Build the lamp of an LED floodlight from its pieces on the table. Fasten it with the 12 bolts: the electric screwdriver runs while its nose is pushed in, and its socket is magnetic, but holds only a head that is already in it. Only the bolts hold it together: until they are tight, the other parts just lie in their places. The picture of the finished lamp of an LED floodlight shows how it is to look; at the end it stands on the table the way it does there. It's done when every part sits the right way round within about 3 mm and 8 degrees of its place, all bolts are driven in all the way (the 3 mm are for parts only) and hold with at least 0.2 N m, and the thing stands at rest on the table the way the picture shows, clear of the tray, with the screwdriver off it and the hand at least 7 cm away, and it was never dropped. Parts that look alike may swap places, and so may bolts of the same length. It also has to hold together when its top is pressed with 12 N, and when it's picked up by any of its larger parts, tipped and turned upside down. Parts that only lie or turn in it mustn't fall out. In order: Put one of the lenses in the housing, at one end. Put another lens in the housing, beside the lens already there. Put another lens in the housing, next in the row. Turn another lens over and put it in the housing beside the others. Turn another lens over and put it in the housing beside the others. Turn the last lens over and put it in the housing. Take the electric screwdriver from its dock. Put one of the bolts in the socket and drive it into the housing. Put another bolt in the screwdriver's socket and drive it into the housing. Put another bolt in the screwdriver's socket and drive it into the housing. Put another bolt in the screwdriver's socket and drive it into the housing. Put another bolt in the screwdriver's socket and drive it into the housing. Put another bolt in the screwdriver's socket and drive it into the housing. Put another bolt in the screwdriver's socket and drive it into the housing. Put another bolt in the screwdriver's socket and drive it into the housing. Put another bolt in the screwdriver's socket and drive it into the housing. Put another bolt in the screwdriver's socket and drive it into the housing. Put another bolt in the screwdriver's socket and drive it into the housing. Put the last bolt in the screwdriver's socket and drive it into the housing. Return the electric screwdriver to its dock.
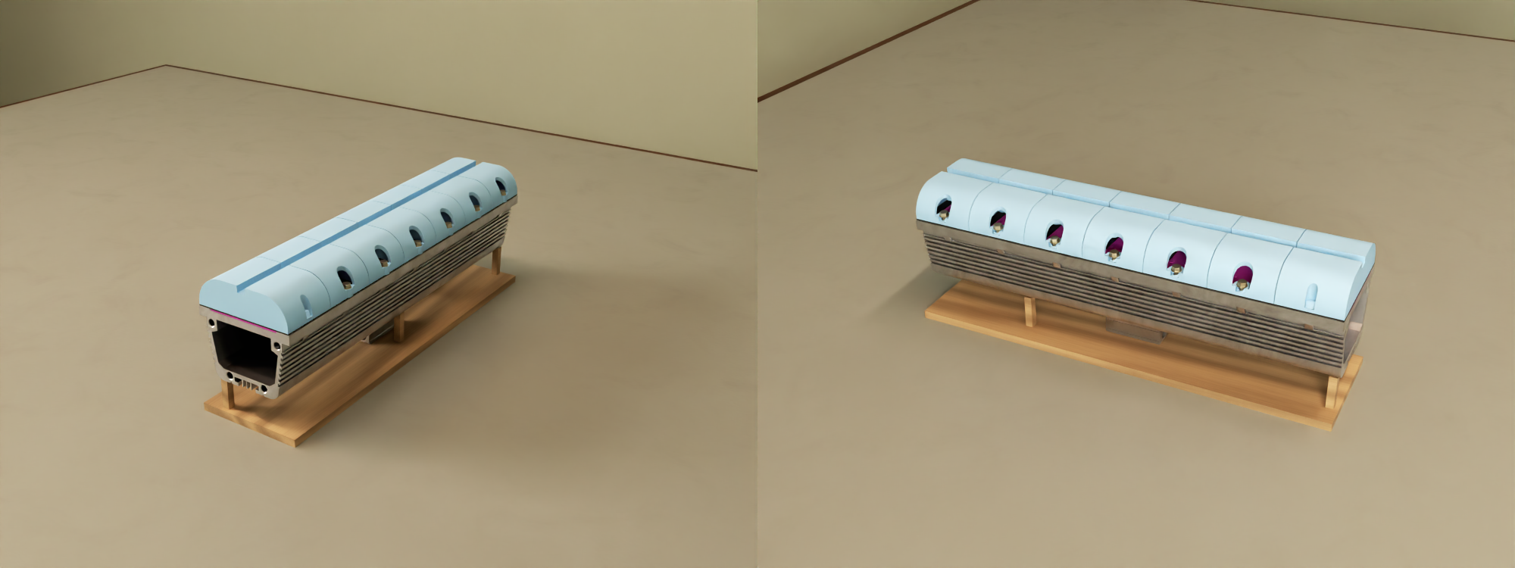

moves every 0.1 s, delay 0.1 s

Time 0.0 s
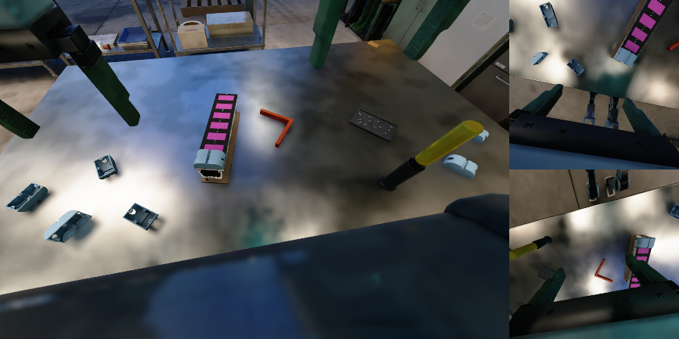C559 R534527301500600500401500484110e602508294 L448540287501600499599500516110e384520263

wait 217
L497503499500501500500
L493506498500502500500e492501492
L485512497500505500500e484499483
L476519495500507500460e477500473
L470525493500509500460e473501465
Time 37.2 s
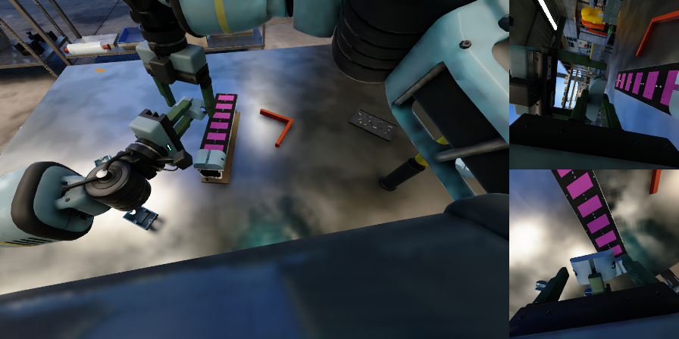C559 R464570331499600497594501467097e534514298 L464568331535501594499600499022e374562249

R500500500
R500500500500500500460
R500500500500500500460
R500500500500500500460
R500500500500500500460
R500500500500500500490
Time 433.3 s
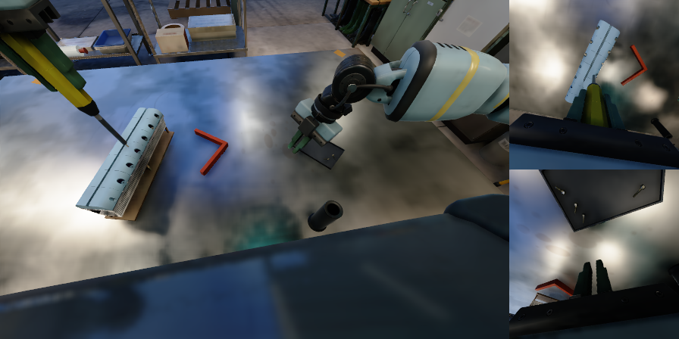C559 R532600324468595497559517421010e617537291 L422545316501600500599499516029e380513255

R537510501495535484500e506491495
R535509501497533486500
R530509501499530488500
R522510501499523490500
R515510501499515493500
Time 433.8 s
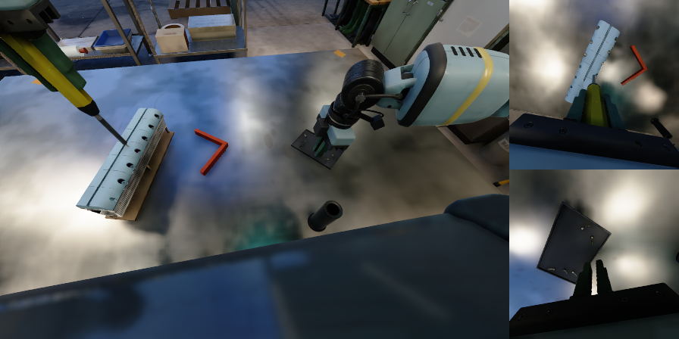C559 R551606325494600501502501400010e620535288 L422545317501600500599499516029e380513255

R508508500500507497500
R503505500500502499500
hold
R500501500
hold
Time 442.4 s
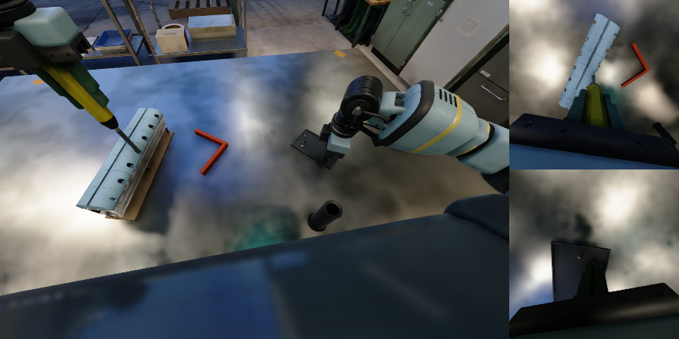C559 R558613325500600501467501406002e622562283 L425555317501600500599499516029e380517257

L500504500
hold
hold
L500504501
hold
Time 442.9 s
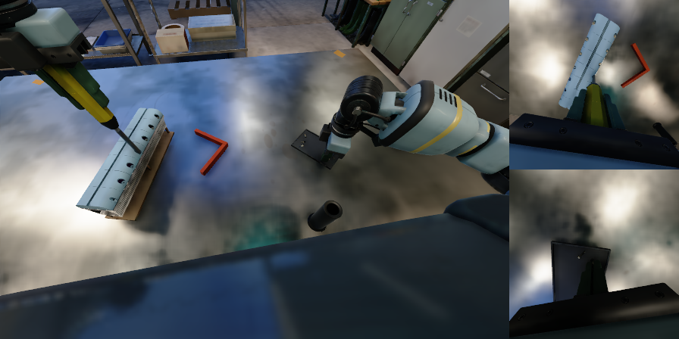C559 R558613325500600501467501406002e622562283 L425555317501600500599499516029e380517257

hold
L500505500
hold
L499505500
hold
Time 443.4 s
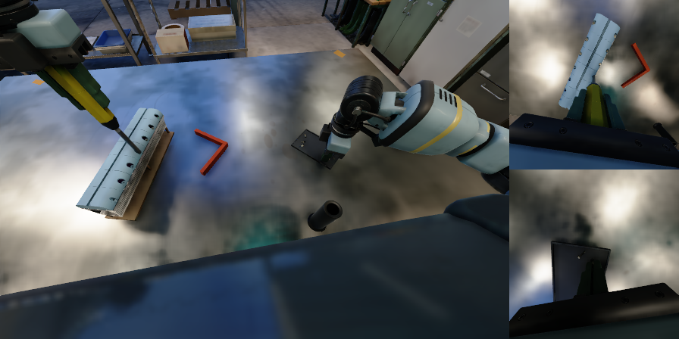C559 R558613325500600501467501406002e622562283 L425555317501600500599499516029e380517257

hold
L500504500
hold
L500504500
hold
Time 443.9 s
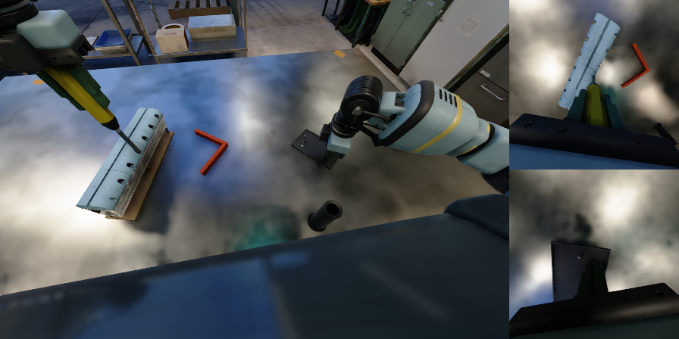C559 R558613325500600501467501406002e622562283 L425555317501600500599499516029e379517256

L500505500
hold
hold
hold
hold
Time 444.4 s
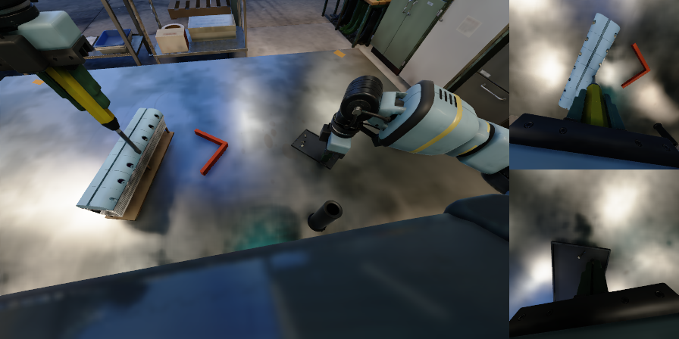C559 R558613325500600501467501406002e622562283 L425555317501600500599499516029e379517256

L500505501
hold
hold
hold
hold
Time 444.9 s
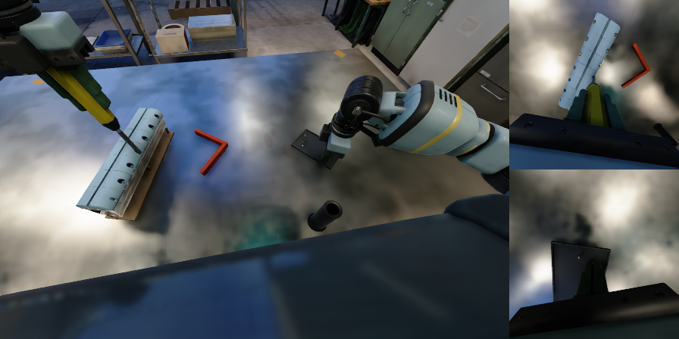C559 R558613325500600501467501406002e622562283 L425556317501600500599499516029e380517257

hold
hold
L500504500
hold
hold
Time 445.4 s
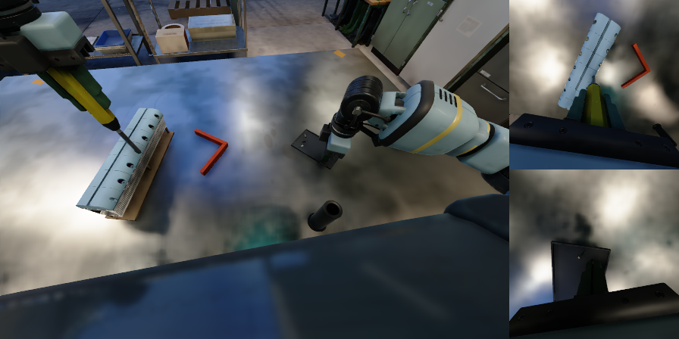C559 R558613325500600501467501406002e622562283 L425556317501600500599499517029e380517257

hold
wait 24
L500503500
L500500501
L500494500
L500488500
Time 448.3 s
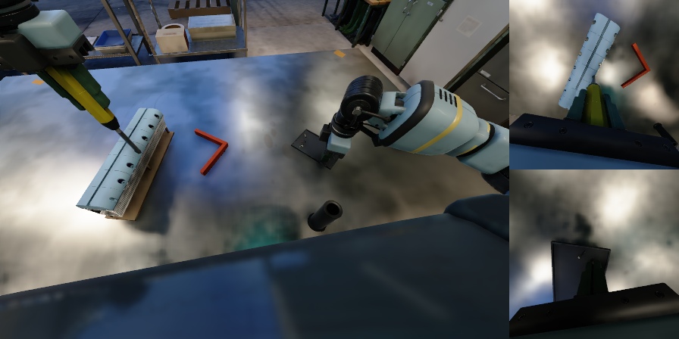C559 R558613325500600500467500406002e622562283 L425555317501600500599499516029e380517257

L501479500
L503475500e506486501
L509476502
L517479505
L527480508
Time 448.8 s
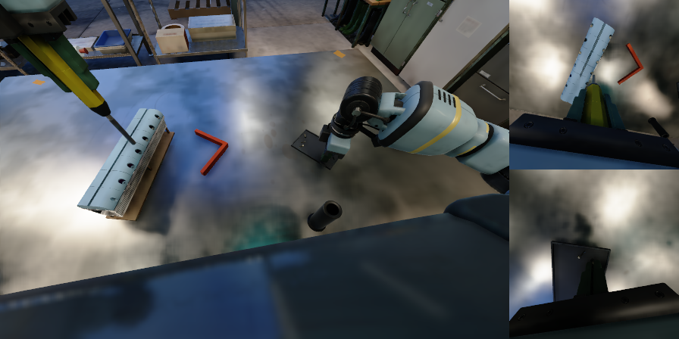C559 R558613325500600500467501406002e622563283 L428545317501600500599499516029e382513258

L535481509
L538483510
L538486512e530487517
L531491511
L522495509
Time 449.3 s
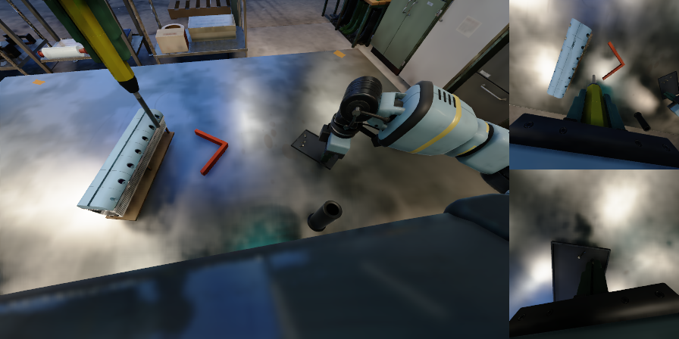C559 R558613325500600500467500406002e622563283 L446536323501600499599499516029e397506267

L513498506
L507501503
hold
hold
hold
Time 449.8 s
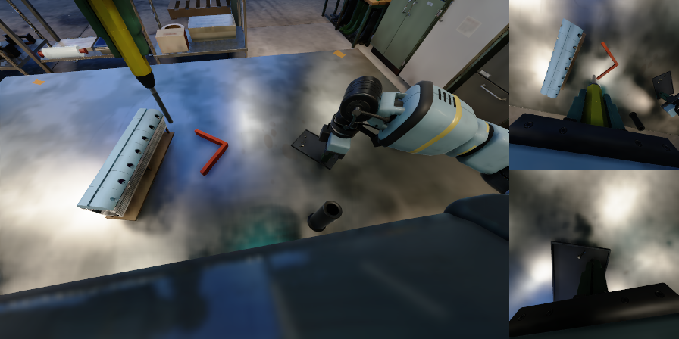C559 R558613325500600500467500406002e622563283 L452536325501600500599499516029e402505270

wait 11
R500499500
R500495501
R500490501
R500487501
R500488500
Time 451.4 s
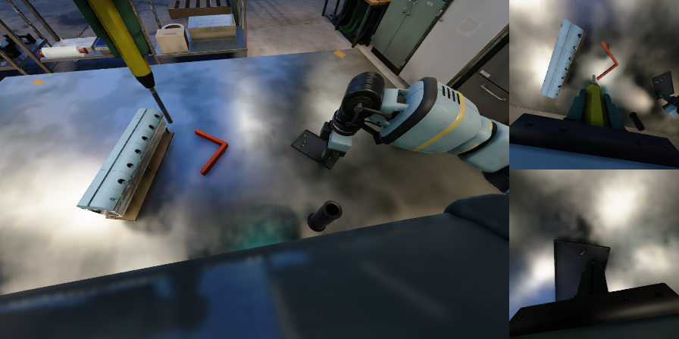C559 R558611325500600500467500406002e622562283 L452536325501600500599499516029e402505270

R500491500
R501495500
hold
hold
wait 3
R499500500500499500500
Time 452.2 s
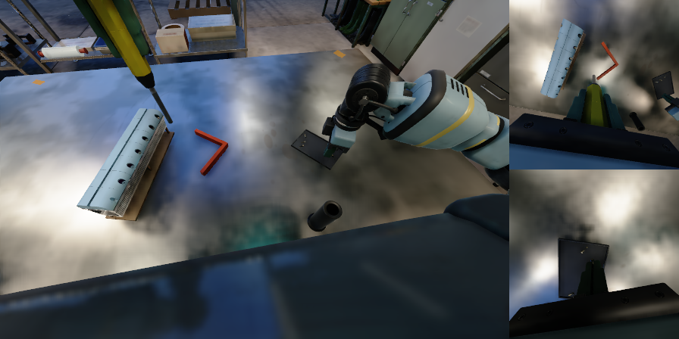C559 R558607325500600500467500406002e622561283 L452536325501600500599499516029e402505270

R497500500500497499500
R496500500500495499500
R494501499500493498500
R492501499500490498500
R489501499499487497500
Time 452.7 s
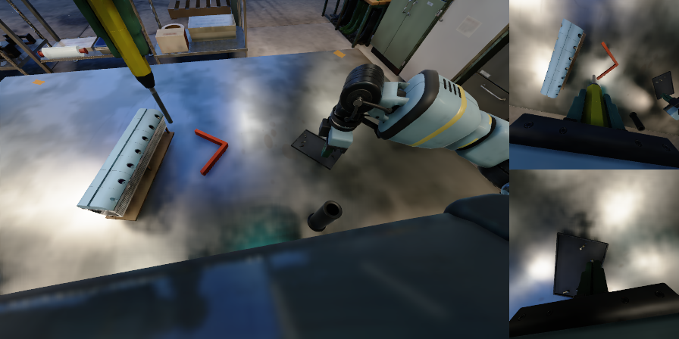C559 R556608325502600500476501403002e620561285 L452536325501600500599499516029e402505270

R487501499499485496500
R484501498500483496500e485499513
R482501498500480495500
R480500498501477494500e480496515
R477499498501474493500
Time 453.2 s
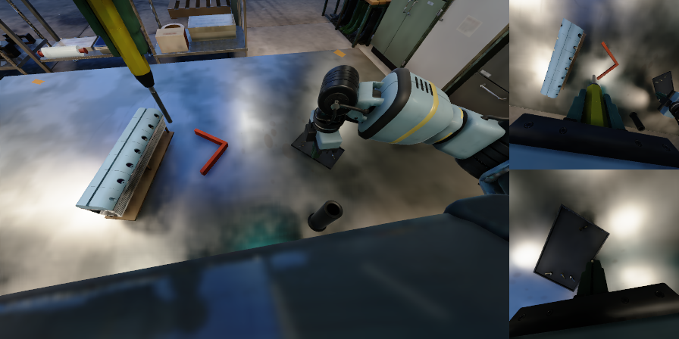C559 R547608324510599501509501400002e612561291 L452536325501600499599499516029e402505270

R475499497502471492500e475492517 L500500500
R473498498504469492500
R471496499505466491500e472487516
R469495499507464491500
R468494499509462492500e474486513
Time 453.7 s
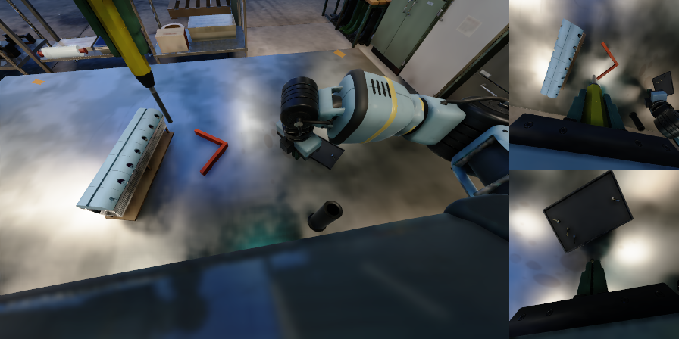C559 R532607324521596518563500423002e598557300 L452536325501600500599499516029e402505270

R467493499510461493500
R467491500511460494500
R467490500512459496500e490487504
R467490499513459498500
R467489499513459501500
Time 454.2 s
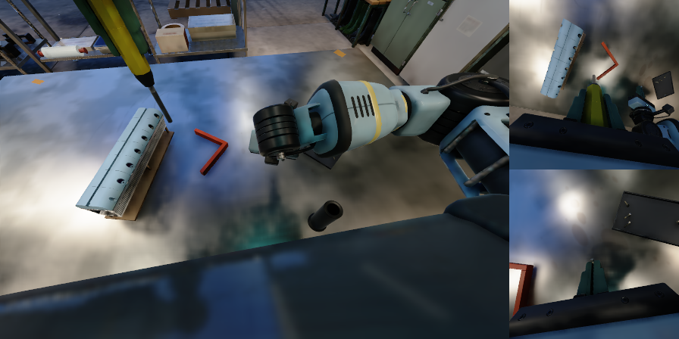C559 R514602324506587550599500488002e587549305 L452536325501600500599499516029e403505270

R468489499512460502500
R469489499511462504500
R471489498510464506500e520504493
R474489497509466507500
R476489496508469507500e520509491
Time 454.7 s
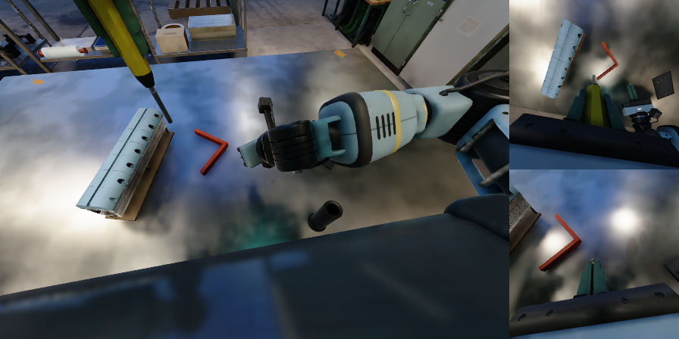C559 R497596323462573556582500557002e593547304 L452536325501600500599499516029e402505270

R477489496507472508500e517512492
R478490497506474508500e514512492 Le500498499
R480490498504476508500e511512493
R482490498503478508500e507510495
R484492498503481508500e504509497
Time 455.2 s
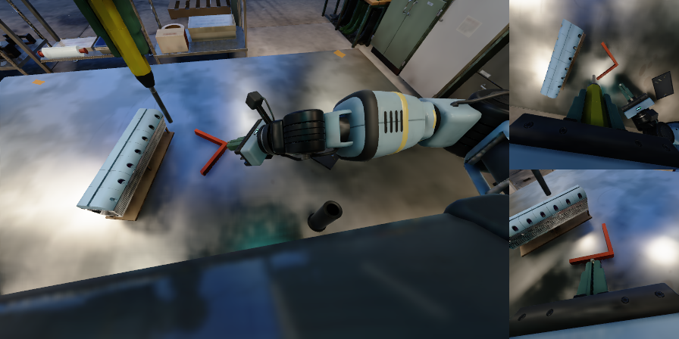C559 R485591321429560536544499590002e600552300 L452536325501600500599499516029e402504270

R485491499502484508500e501506498
R486492498501486507500e498504500
R488492498501487506500e496502501
R489493499501489506500
R490493499501491506500e495501502
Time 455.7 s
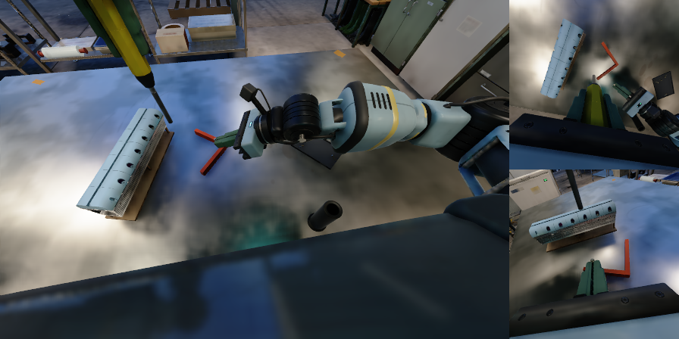C559 R477586320414549515517500599002e600556300 L452536325501600500599499516029e402505270

R490494499501491505500e494504502
R490494499501492504500
R491494500501493504500
R492495500500494505500
R491494500500494505500
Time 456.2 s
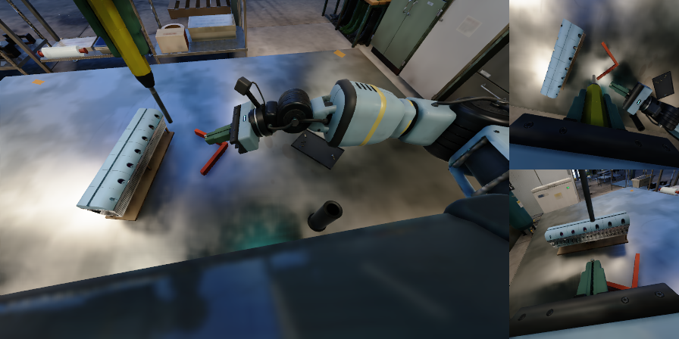C559 R472583320409541502502499600002e597557301 L452536325501600500599499516029e402505270

R490493500500494505500e491509501
R490494500500494505500e490507502
R490493500500494505500e489507502
R489493501500495505500e489507502
R489492502499495506500e488506502
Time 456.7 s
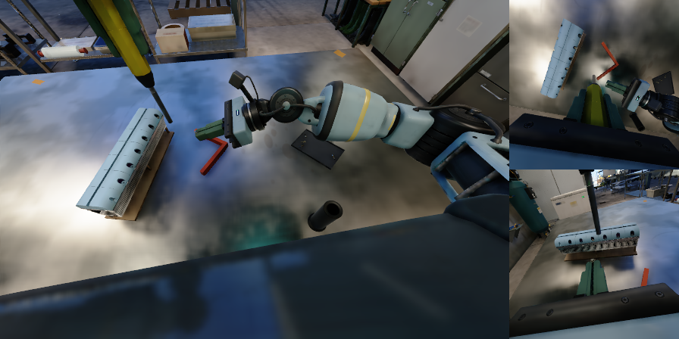C559 R466579320406532491490499600002e592562301 L452536325501600500599499516029e402505270

R489493502499496506500
R489493502500497505500e489504502
R490495502499498505500e490500503
R490493503499499505500
R491495503500500504500e492500501
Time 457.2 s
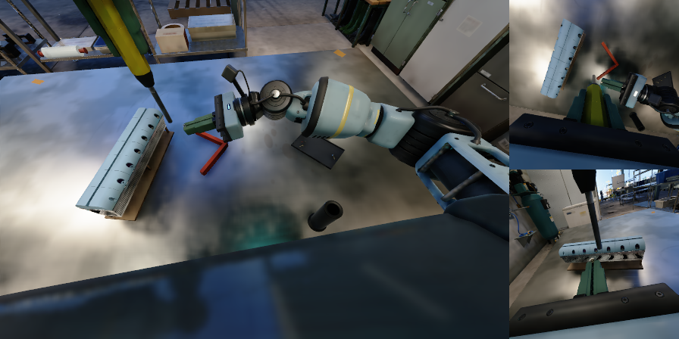C559 R460575321404522485484500599002e586564303 L452536325501600500599499516029e403504270

R493496502500500503500
R494496502499500503500e495499501
R495498502499500502500
R496497502500500502500
hold
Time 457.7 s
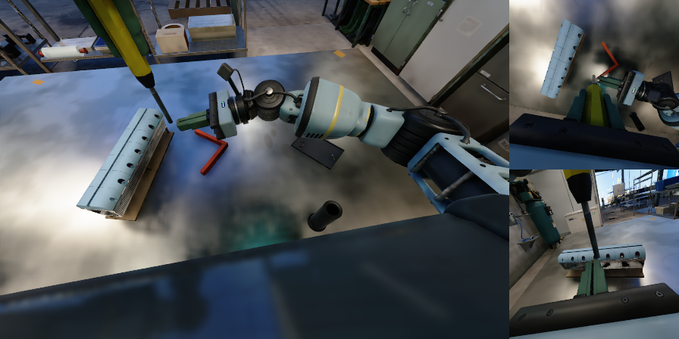C559 R456573323403517484484499599002e582564303 L452536325501600500599499516029e402505270

hold
R500500500
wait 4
R500504500
R499509500
R497513500
R494515499
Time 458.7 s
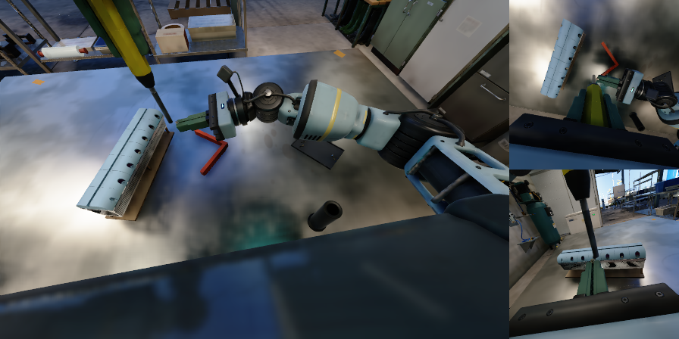C559 R456575323403516484484499599002e581566303 L452536325501600500599499516029e402505270

R493512498
R493506499
R496502499
R498500499
hold
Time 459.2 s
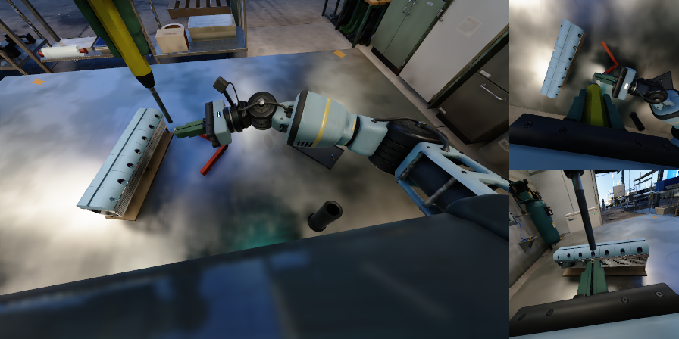C559 R453580322403516484484499599002e578570302 L452536325501600500599499516029e402505270

hold
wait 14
L501501498
L502504495
L501505495
L501506497
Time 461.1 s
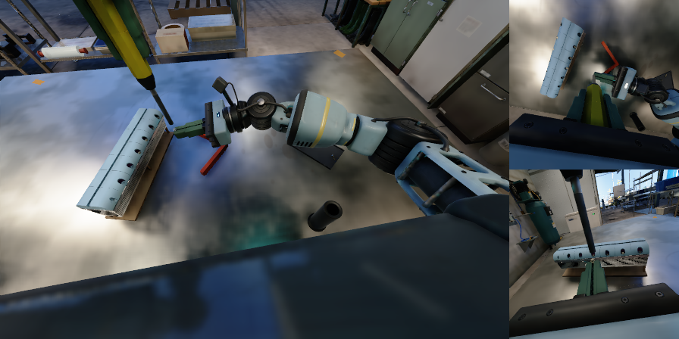C559 R453580322403516484484499599002e578570302 L452537324501600500599499516029e402505270

L501506499
L501505499
L500504500
L500504500
L500505500
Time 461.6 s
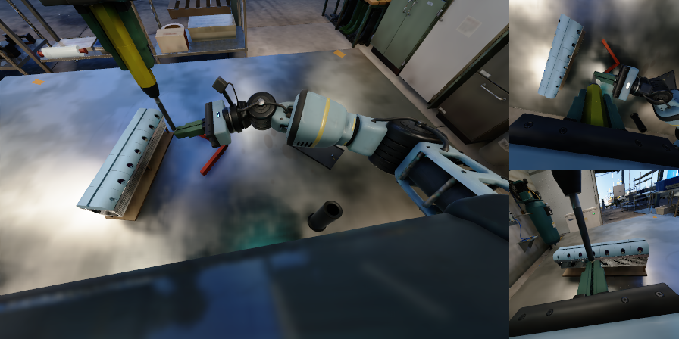C559 R453580322403516484484499599002e578570302 L452540323501600499599499516029e400507270

L500504500
L499503500
R500497500 L499504500
hold
hold
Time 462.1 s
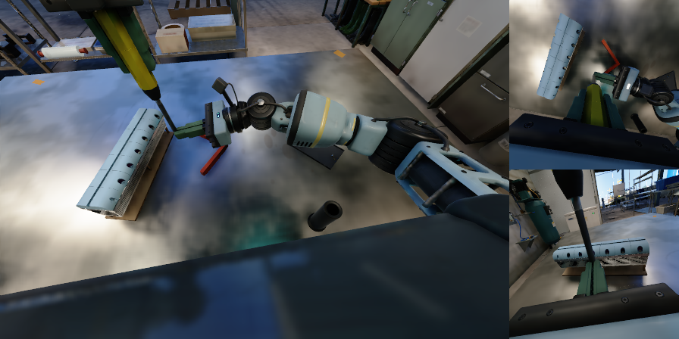C559 R453581322403517484484499599002e578569302 L452542323501600500599499516029e400507270

hold
L500502500
L500500500
L500498500
L500498500
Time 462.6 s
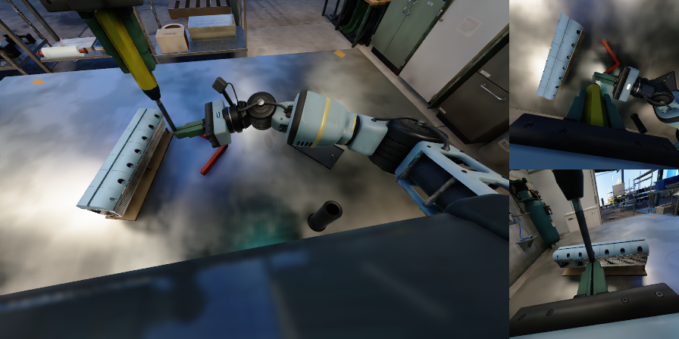C559 R453580322403517485484499599001e578569302 L452541323501600500599499516029e400507270

hold
hold
hold
hold
hold
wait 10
